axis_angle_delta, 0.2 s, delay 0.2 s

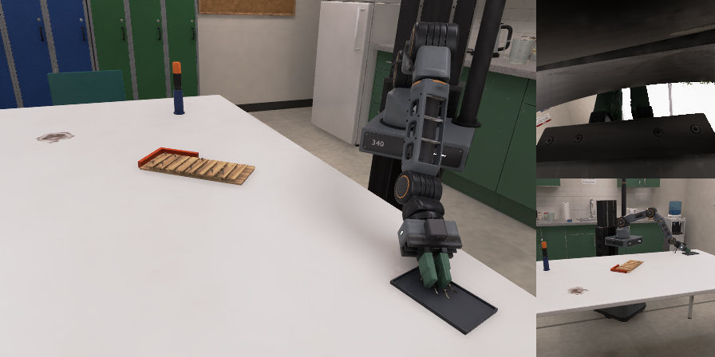R 700 205 28, 77 40 -49, -47 88 0, 13. Base. Camera 1357 215 469, -80 -43 -41, -49 87 3

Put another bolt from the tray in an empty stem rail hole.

position: 0.0 0.0 -0.1; gripper: 0.0
base: 0.0 0.0 0.0
